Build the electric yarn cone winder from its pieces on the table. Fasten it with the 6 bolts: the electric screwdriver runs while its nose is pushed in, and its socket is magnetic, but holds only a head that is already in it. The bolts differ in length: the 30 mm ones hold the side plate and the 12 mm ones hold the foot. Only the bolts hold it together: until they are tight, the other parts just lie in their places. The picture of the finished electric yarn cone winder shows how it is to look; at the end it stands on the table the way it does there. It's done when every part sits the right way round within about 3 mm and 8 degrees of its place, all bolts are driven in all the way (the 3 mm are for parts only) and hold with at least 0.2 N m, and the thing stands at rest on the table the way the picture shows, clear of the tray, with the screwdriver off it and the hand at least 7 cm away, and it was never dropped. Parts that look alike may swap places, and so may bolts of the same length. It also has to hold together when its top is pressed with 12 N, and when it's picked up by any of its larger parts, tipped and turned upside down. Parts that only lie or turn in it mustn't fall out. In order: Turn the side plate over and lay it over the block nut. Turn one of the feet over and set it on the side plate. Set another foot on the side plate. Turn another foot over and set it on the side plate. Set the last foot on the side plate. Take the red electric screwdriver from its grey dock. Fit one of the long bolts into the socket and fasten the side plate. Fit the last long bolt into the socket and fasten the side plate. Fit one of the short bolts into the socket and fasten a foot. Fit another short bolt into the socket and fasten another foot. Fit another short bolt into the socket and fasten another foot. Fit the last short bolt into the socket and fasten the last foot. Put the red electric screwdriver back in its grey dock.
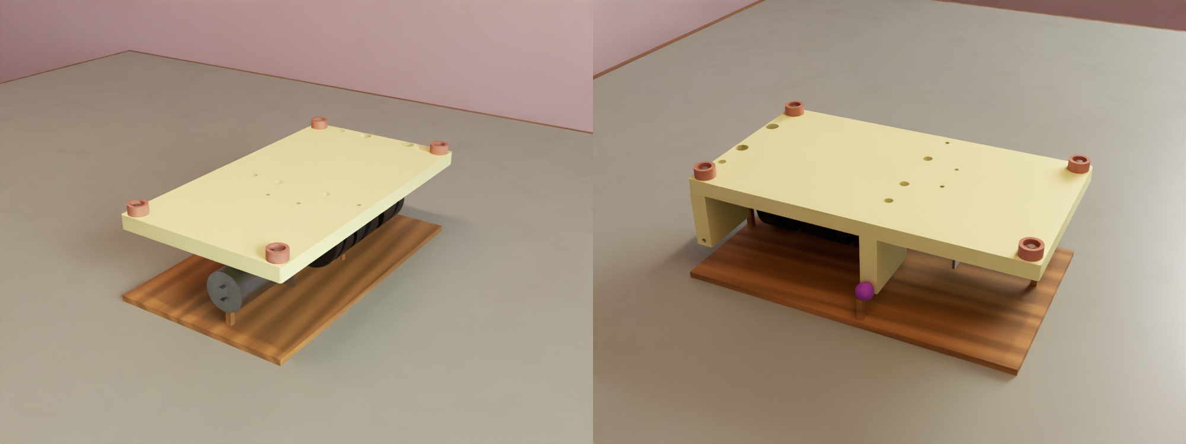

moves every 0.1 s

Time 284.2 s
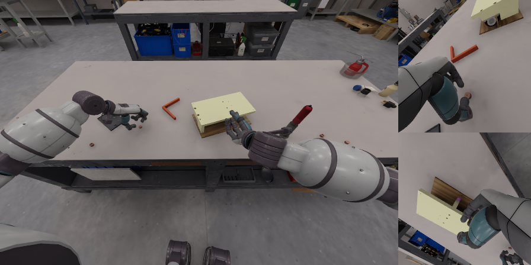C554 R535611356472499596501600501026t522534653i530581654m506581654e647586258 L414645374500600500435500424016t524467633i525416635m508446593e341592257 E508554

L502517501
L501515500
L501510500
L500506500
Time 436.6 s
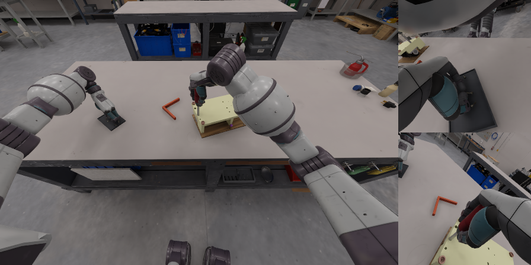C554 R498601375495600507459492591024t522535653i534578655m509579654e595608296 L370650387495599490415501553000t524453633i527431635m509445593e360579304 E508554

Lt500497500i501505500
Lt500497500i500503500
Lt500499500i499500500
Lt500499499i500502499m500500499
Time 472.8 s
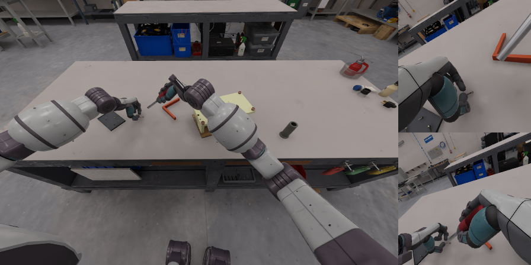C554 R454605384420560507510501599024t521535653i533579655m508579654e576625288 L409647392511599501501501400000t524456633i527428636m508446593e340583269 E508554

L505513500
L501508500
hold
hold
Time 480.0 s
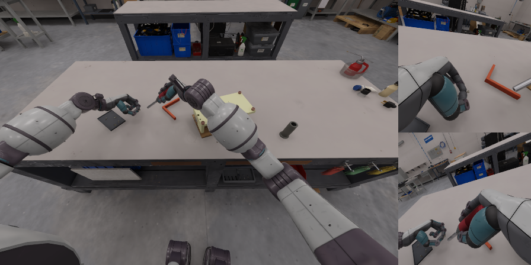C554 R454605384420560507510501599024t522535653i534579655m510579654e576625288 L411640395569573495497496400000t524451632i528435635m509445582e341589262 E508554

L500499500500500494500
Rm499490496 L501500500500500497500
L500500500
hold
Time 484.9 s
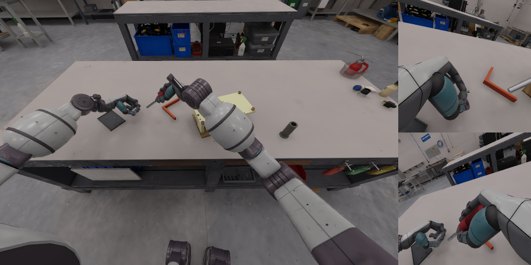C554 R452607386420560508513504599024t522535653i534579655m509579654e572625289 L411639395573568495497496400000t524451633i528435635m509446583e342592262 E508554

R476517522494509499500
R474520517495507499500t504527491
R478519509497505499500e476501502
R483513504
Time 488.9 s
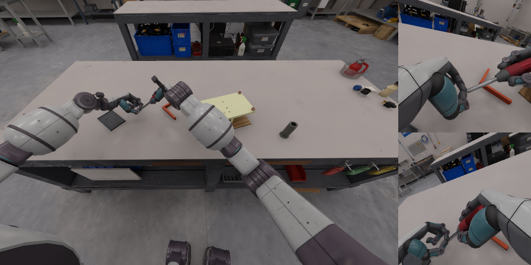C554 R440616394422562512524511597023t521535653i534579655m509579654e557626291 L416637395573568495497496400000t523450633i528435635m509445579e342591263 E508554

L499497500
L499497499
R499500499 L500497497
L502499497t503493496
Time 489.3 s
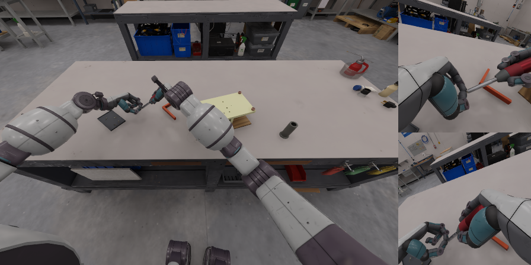C554 R440616394422561512524511597023t521535653i534579655m509579654e557626291 L415636395573568495497496400000t523450633i528435635m509445579e342590263 E508554

L503500498
L503502499
L503501501t502493496
L502500502i501505498
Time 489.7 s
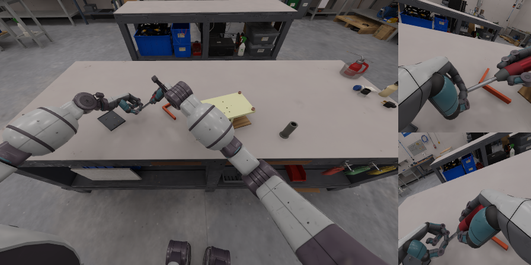C554 R440616394422562512524511597023t521535653i534579655m509579654e557626292 L416637395573568495497496400000t524450633i528435635m509445579e342590262 E508554

L501499503
L500497503
L500496502
L500495499
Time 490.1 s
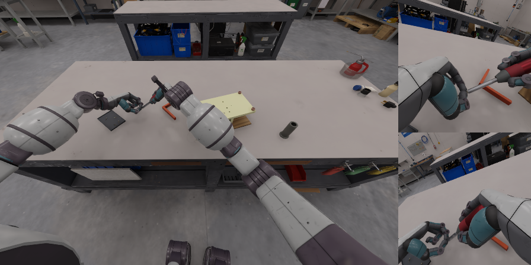C554 R440616394422562513524510597023t521535653i534579655m509579654e557626291 L416636396573568495497496400000t525450633i528435635m509445579e342590263 E508554

L500496497
L501497496
L502499497
L503501499
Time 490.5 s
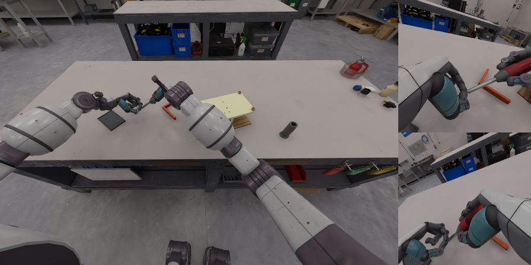C554 R440616394422561512523511597023t521536653i534579655m509579654e557626292 L415636395573568495497496400000t525450633i528435635m509445579e341589262 E508554

L504501501
L504499501
L504497501
Rt506526491 L505496500
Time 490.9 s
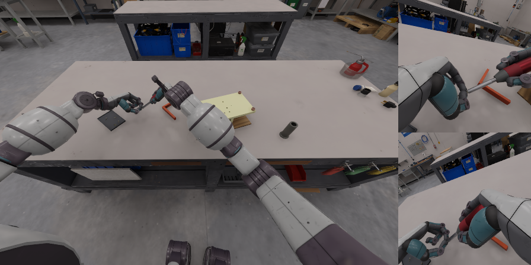C554 R440616394422562512524511597023t521536653i534579655m509580654e557626292 L416636395573568495497496400000t524450633i528435636m509445579e342590263 E508554

L506496500
Ri497483495 L505496500
Rt505526492 L505496500t501495497i500505497
Lm500500501
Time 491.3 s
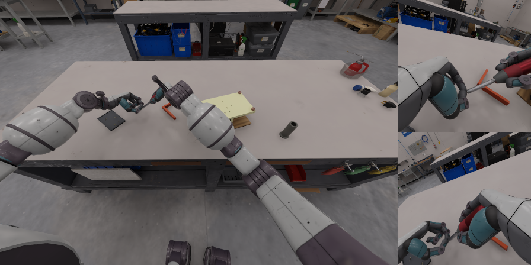C554 R440616394422562512523511597023t522534653i533577655m509578653e557626292 L417635395573568495497496400000t523448632i527434636m509445579e342590263 E508554

Ri497485495m500492497 Lt501499500i501504497m500500502
Li501505497m500500503
Ri498486495 Lt502499500m500501504
Lm500501504
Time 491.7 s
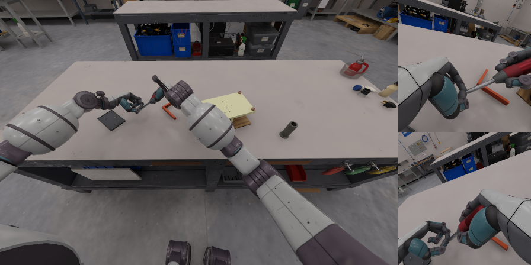C554 R440616394422561512523511597024t522534653i533577655m509578653e557626292 L417635395573568495497496400000t524448632i528434636m509445582e342590263 E508554

Lt501498499
Lm500500501
Lm500500499
Lt501499500m500499500
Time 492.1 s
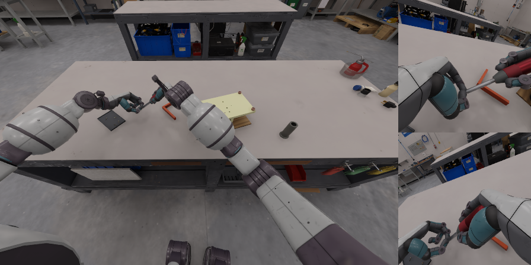C554 R440616394422561512523511597024t522534653i534577655m509578653e557626292 L417635395573569495497495400000t524448632i528434636m509446584e342590263 E508554

Lm500500501
hold
hold
hold
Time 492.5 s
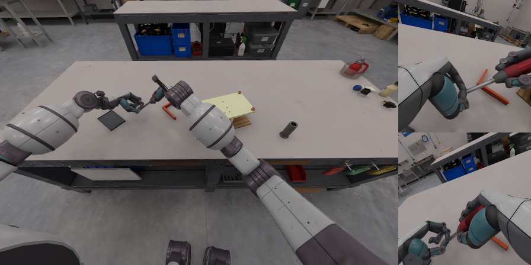C554 R440616394422562512523511597024t522534653i534577655m509578653e557626292 L417635395573569495497495400000t524448632i528434636m509446585e342590263 E508554

hold
hold
Rm500493498
hold
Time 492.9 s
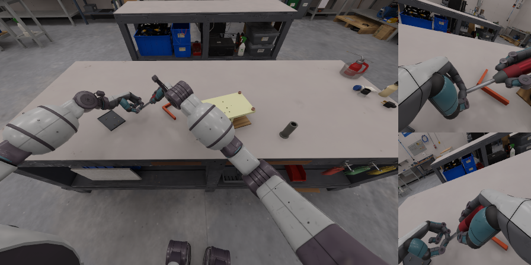C554 R440616394422562512523511597024t522534653i534577655m509578654e557626292 L417635395573569495497495400000t524448632i528434636m509446585e342590263 E508554

hold
hold
hold
hold
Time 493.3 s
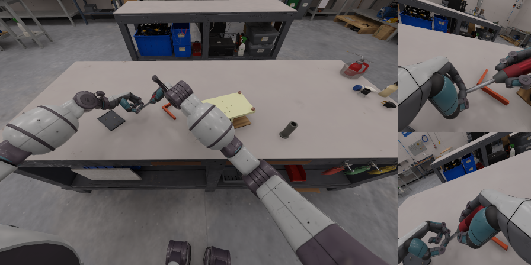C554 R440616394422562512523511597024t522534653i534577655m509578654e557626292 L417635395573569495497495400000t524448632i528434636m509446585e342590263 E508554

hold
hold
hold
hold
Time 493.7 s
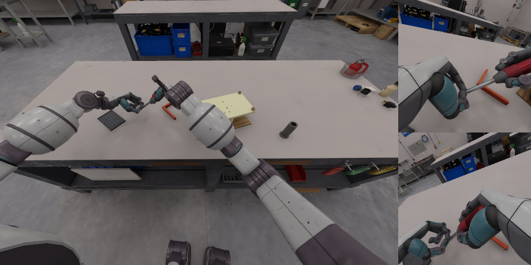C554 R440616394422562512523511597024t522534653i534577655m509578654e557626292 L417635395573569495497495400000t524448632i528434636m509446585e342590263 E508554

hold
hold
hold
hold
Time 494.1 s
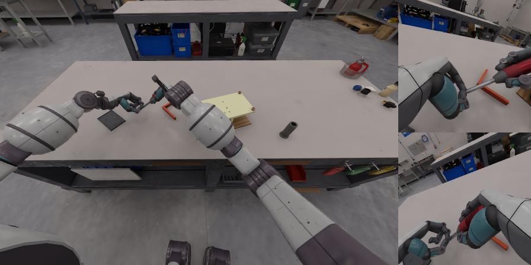C554 R440616394422562512523511597024t522534653i534577655m509578654e557626292 L417635395573569495497495400000t524448632i528434636m509446585e342590263 E508554

hold
hold
hold
hold
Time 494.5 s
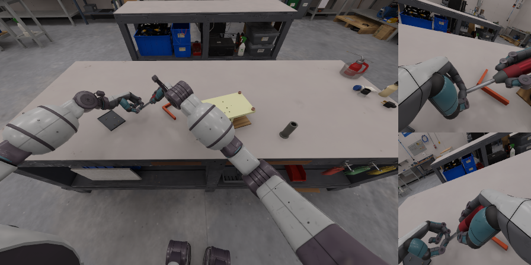C554 R440616394422562512523511597024t522534653i534577655m509578654e557626292 L417635395573569495497495400000t524448632i528434636m509446585e342590263 E508554

hold
hold
hold
hold
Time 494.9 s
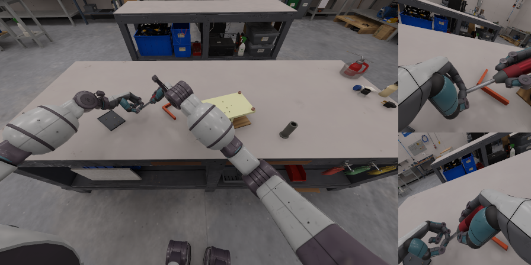C554 R440616394422562512523511597024t522534653i534577655m509578654e557626292 L417635395573569495497495400000t524448632i528434636m509446585e342590263 E508554

Rt504529491
hold
hold
hold
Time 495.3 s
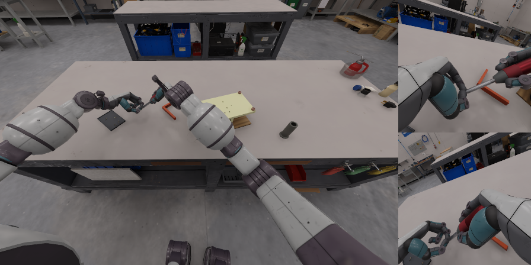C554 R440616394422561512523511597023t521534653i534577655m509578654e557626292 L417635395573569495497495400000t524448632i528434636m509446585e342590263 E508554

hold
hold
hold
hold
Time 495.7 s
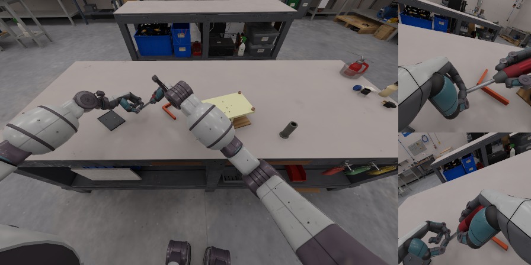C554 R440616394422561512523511597023t521534653i534577655m509578654e557626292 L417635395573569495497495400000t524448632i528434636m509446585e342590263 E508554

hold
hold
Rt505529491
Li500503498
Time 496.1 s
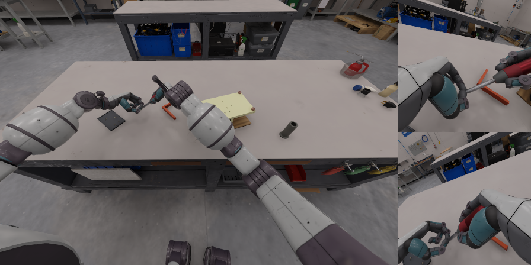C554 R440616394422561512523511597023t521534653i534577655m509578654e557626292 L417635395573569495497495400000t524448632i528434636m509446585e342590263 E508554

Lt500499500i500501500
Lt500501500i500499500
hold
Lt500502500i500499499
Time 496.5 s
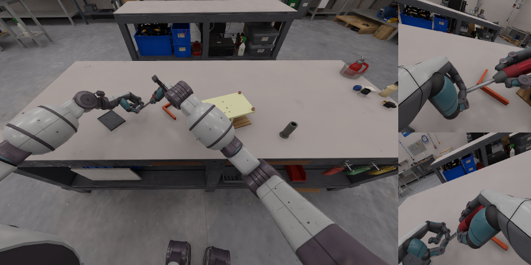C554 R440616394422562512524511597023t521534653i534578655m509578654e557626292 L417635395573569495497496400000t524449632i527432637m509446585e342590263 E508554

Lt500502500i500499499
Lt500505500i500497499
Lt500508501i499493499m500500503
Lt501509502i499492498m500500505
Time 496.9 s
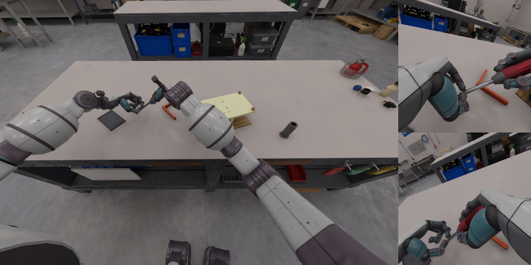C554 R440616394422562512523511597024t521534653i534578655m509578654e557626292 L418634395573568495497496400000t523455632i527427636m509446586e342590263 E508554

Lt502506501i500494499m500500506
Li500499500m500500505
hold
Li500502500
hold
L499499500i500501500
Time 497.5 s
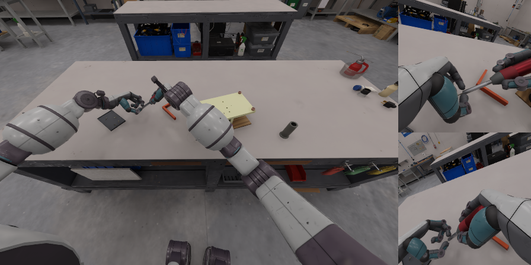C554 R440616394422562512524511597024t521534653i534578655m509578654e557626291 L418634395573568495497496400004t525459633i527424635m509446592e342590263 E508554

L495495500
R501498500 L490490501500500501500
R506494500 L481482502501500501500
R512488499500499499500 L477479501504500503500
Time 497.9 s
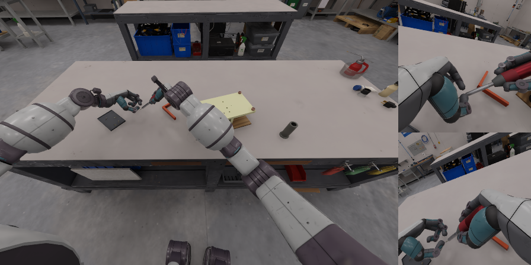C554 R440616394422562512524511597024t521534653i534578655m509578654e557626291 L414631395572569495497496400004t525459633i527425635m509446592e340587263 E508554

R522479497500498495500 L480483498511500507500
R530473493500495490500e527479518 L488491495518499512500
R533469489499492483500 L492496493521499514500
R533470487499489478500 L493497492520499515500
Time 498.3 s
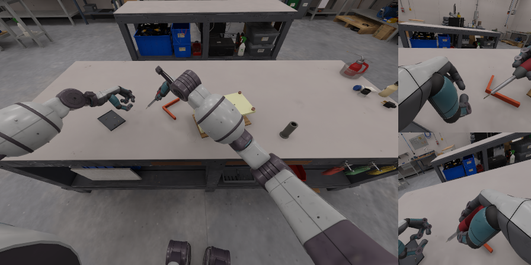C554 R451607391430571508519508598024t522534653i534578655m509578654e566619297 L407626395562578511497517401003t525459633i527425635m509446592e335579256 E508554

R530470489500488478500 L490500492517497515500
R529473492500489479500e524459527 L487502493514496515500i500501500e491485482
R531473493501488480500 L479505493507492515500t500499500e499510478
R534474493503485479500 L468509493499487515500t500497499i501503499m500500498
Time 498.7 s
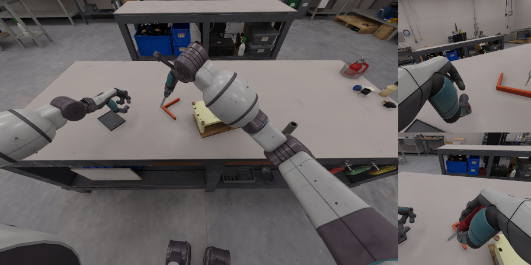C554 R464597387453588500506503600024t522534653i534578655m509578654e576604308 L401627393543585530497534406003t525459633i527425635m509446592e331574248 E508554

R537476495505483479500 L457512494492483514500t500495498i501504498m500501496
R536476497507482480500 L454513496487481512500t499500500i500499500m500500499
R536478500508481482500 L455514497484481510500t499501501i499498501m500500503
R537479502508480484500e534467503 L458514497482481508500
